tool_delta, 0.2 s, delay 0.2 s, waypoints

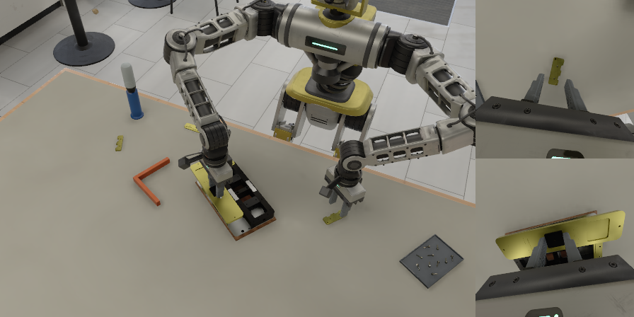R -61 958 768, -1 100 0, -50 -1 87, 33. L 284 979 720, 0 100 0, -46 0 89, 41. Base. Camera 1799, 0 74 68, 100 0 0

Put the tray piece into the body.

R494486511500500498490 L500500499500500499500 B500500500
